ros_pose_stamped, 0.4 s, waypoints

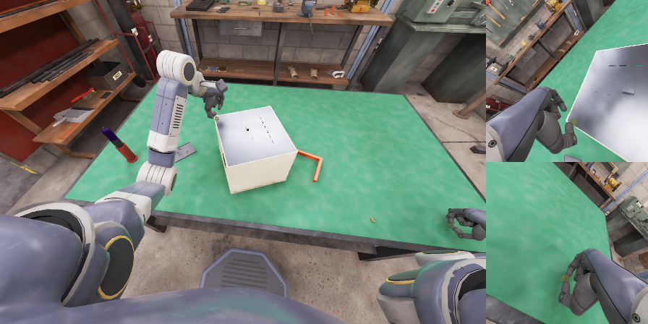R 345 -711 775, 1 -1 -100, 100 0 1, 4, tips 17 32 106, 19 58 107, 6 44 70, -10 41 62, -21 40 56. L 595 170 987, 0 0 -100, -96 26 0, 13, tips 17 -27 106, 17 -67 108, 7 -44 74, -10 -40 66, -22 -39 60. Base. Camera 105 7 1381, 57 7 -82, 13 -99 0
right_pose: {position: {x: 0.3448, y: -0.7113, z: 0.7748}, orientation: {x: 0.706, y: 0.708, z: 0.002, w: 0.007}}
right_gripper: {position: 0.0037}
right_thumb: {thumb_x: 0.0173, thumb_y: 0.0323, thumb_z: 0.1063}
right_index: {index_x: 0.0185, index_y: 0.0584, index_z: 0.1072}
right_middle: {middle_x: 0.0065, middle_y: 0.0436, middle_z: 0.0699}
right_ring: {ring_x: -0.0103, ring_y: 0.0408, ring_z: 0.0621}
right_little: {little_x: -0.0210, little_y: 0.0396, little_z: 0.0560}
left_pose: {position: {x: 0.5953, y: 0.1703, z: 0.9867}, orientation: {x: -0.607, y: 0.795, z: -0.001, w: 0.000}}
left_gripper: {position: 0.0130}
left_thumb: {thumb_x: 0.0173, thumb_y: -0.0271, thumb_z: 0.1061}
left_index: {index_x: 0.0175, index_y: -0.0665, index_z: 0.1076}
left_middle: {middle_x: 0.0066, middle_y: -0.0435, middle_z: 0.0743}
left_ring: {ring_x: -0.0101, ring_y: -0.0400, ring_z: 0.0659}
left_little: {little_x: -0.0216, little_y: -0.0393, little_z: 0.0599}
base: {forward: 0.0000, left: 0.0000, turn_left: 0.000}

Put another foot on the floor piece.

right_pose: {position: {x: 0.3463, y: -0.7090, z: 0.7846}, orientation: {x: 0.703, y: 0.711, z: 0.008, w: 0.005}}
right_gripper: {position: 0.0025}
right_thumb: {thumb_x: 0.0179, thumb_y: 0.0323, thumb_z: 0.1053}
right_index: {index_x: 0.0184, index_y: 0.0581, index_z: 0.1073}
right_middle: {middle_x: 0.0065, middle_y: 0.0437, middle_z: 0.0701}
right_little: {little_x: -0.0214, little_y: 0.0395, little_z: 0.0552}
left_pose: {position: {x: 0.5943, y: 0.1678, z: 0.9952}, orientation: {x: -0.614, y: 0.789, z: -0.003, w: -0.012}}
left_gripper: {position: 0.0132}
left_thumb: {thumb_x: 0.0173, thumb_y: -0.0274, thumb_z: 0.1070}
left_index: {index_x: 0.0170, index_y: -0.0671, index_z: 0.1077}
left_middle: {middle_x: 0.0066, middle_y: -0.0436, middle_z: 0.0745}
left_ring: {ring_x: -0.0101, ring_y: -0.0399, ring_z: 0.0658}
left_little: {little_x: -0.0215, little_y: -0.0393, little_z: 0.0600}
